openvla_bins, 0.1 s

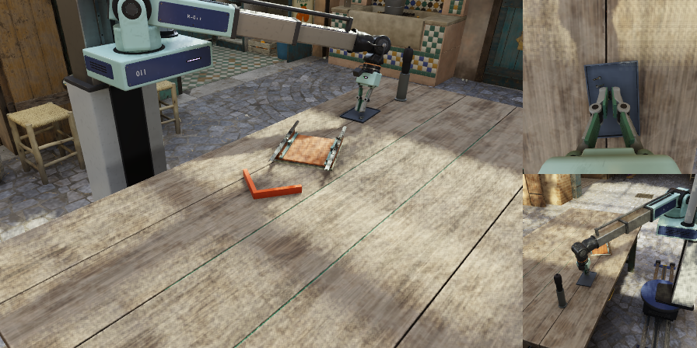R 367 -246 1590, -22 94 24, -76 -32 57, 6. Base. Camera 610, 0 -87 -50

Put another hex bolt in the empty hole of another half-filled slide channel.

128 128 128 128 116 121 15 128 128 128
